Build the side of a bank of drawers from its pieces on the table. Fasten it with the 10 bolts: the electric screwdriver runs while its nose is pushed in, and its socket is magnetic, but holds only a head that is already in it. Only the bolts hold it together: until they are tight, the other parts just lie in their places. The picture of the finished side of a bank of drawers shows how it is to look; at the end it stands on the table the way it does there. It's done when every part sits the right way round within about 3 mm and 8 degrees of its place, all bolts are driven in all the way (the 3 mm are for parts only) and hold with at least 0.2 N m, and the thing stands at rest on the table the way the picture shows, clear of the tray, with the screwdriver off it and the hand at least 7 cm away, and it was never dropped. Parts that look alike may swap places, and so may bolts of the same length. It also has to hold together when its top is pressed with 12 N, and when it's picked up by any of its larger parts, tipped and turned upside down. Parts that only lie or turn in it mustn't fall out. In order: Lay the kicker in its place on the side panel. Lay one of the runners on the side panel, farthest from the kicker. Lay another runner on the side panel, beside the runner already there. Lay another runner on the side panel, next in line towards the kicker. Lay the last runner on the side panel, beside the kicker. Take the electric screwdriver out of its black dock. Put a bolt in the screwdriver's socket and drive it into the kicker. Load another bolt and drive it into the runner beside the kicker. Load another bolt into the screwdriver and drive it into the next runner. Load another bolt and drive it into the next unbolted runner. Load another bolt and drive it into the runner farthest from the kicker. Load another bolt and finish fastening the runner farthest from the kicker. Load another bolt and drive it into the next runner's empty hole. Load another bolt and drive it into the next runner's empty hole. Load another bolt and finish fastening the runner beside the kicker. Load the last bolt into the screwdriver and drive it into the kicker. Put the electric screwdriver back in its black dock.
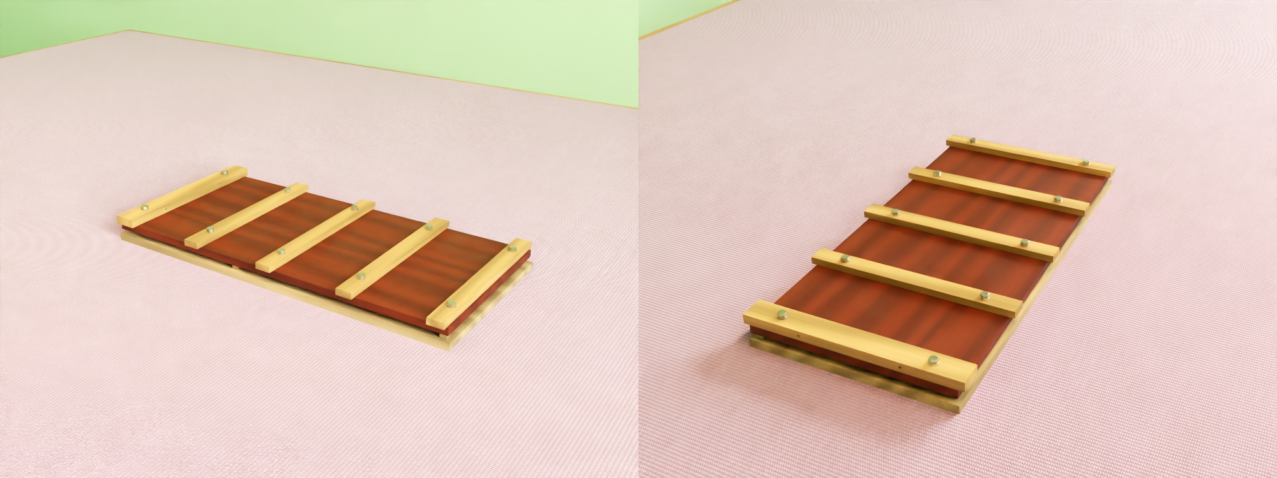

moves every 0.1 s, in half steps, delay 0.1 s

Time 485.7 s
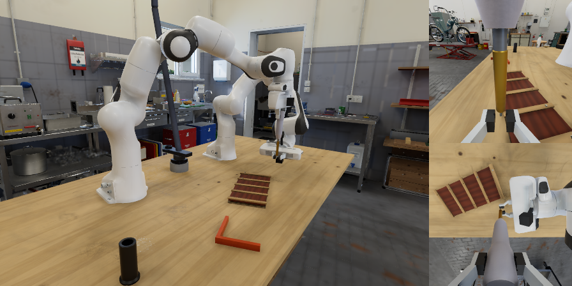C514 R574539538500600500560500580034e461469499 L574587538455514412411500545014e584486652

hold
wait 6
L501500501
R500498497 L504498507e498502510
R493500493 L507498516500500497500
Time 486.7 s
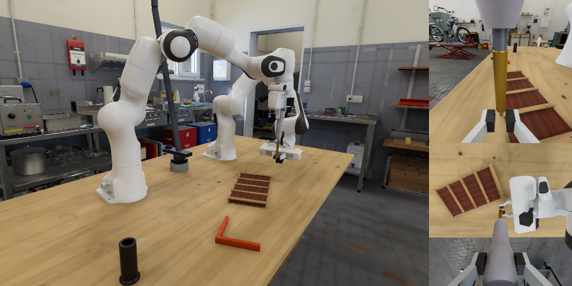C514 R574539538500600500560500580034e461469499 L574587538455514412411500545014e584486652

R483502486 L511496526500500494500
R469504480 L517496534497502486500
R452508474 L521494544496504476500
R434512470 L523492553496508465500
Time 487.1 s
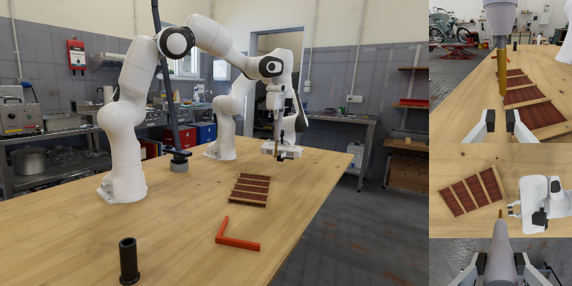C514 R570540535501600500560500580034e458467498 L576586543456515412411506546014e581483655

R417516464 L528492560495512455500
R409518464 L528494563494516445500
R407518465 L526496561492518438500
R407516465 L526498561492522435500e446458499
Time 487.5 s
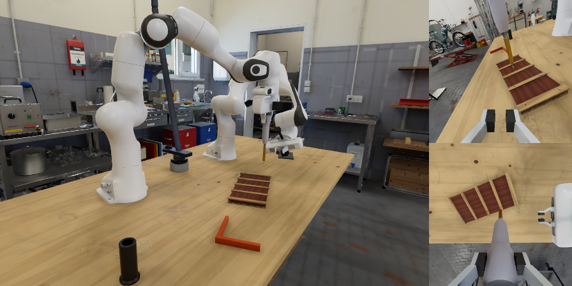C514 R554544528501600500560499580034e442458498 L582585555456526414422535551014e571474657

R409516464 L526498561492524435500
R420522467 L526498561492526435500
R440534472 L526500561494530436500
R461542483 L528504563495532438500
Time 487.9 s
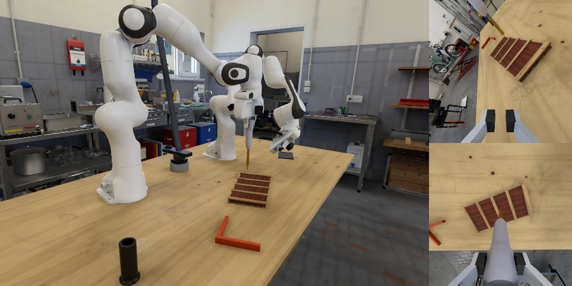C514 R535548521501600500560499580034e424454501 L587584569458542420458570558014e559465656

R482542493 L529506564496534439500e459478484
R494536497 L529506564496538439500
R499526499 L529506564496540442500
R499516499 L528508563498542443497
